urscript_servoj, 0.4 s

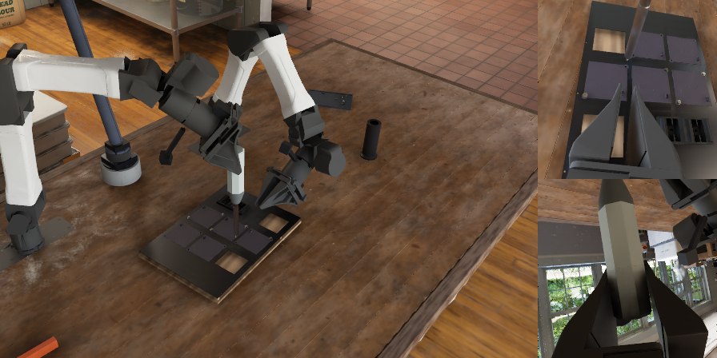R joints 42 6 88 34 90 0, 405 6 230, 59 53 -61, -67 74 0, 34. L joints 7 23 115 29 31 105, 406 86 85, 0 -86 -50, -100 0 0, 12. Camera 1034 -653 883, -51 62 -60, 75 66 4
servoj([0.7260, 0.0973, 1.5319, 0.5923, 1.5691, -0.0067]) # right
rq_move(140) # right
servoj([0.1288, 0.4071, 2.0055, 0.5081, 0.5432, 1.8291]) # left
rq_move(215) # left

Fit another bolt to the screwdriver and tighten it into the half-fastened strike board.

servoj([0.7263, 0.0984, 1.5446, 0.5828, 1.5693, 0.0004]) # right
rq_move(174) # right
